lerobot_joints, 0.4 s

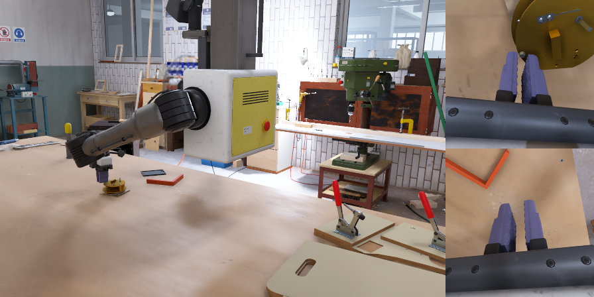R joints 73 58 -64 106 89 -105 66, 489 -331 261, -8 3 -100, -35 -94 0, 14. L joints 65 15 -76 67 65 -87 127, 610 73 62, 0 0 -100, -97 23 0, 10. Torso joints 316. Base. Camera -724 1058 557, 57 -79 -22, -81 -59 1
{"right_j1.pos": 72.6, "right_j2.pos": 58.1, "right_j3.pos": -63.7, "right_j4.pos": 105.7, "right_j5.pos": 88.8, "right_j6.pos": -105.3, "right_j7.pos": 66.1, "right_grip.pos": 15, "left_j1.pos": 65.1, "left_j2.pos": 15.1, "left_j3.pos": -76.0, "left_j4.pos": 67.2, "left_j5.pos": 65.1, "left_j6.pos": -86.9, "left_j7.pos": 126.8, "left_grip.pos": 11, "t1.pos": 315.7, "forward.pos": 0.0, "left.pos": 0.0, "turn_left.pos": 0.0}

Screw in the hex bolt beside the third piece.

{"right_j1.pos": 72.7, "right_j2.pos": 58.1, "right_j3.pos": -63.7, "right_j4.pos": 105.7, "right_j5.pos": 88.8, "right_j6.pos": -105.3, "right_j7.pos": 66.1, "right_grip.pos": 15, "left_j1.pos": 65.0, "left_j2.pos": 15.0, "left_j3.pos": -76.0, "left_j4.pos": 67.1, "left_j5.pos": 65.0, "left_j6.pos": -86.8, "left_j7.pos": 126.7, "left_grip.pos": 7, "t1.pos": 315.7, "forward.pos": 0.0, "left.pos": 0.0, "turn_left.pos": 0.0}
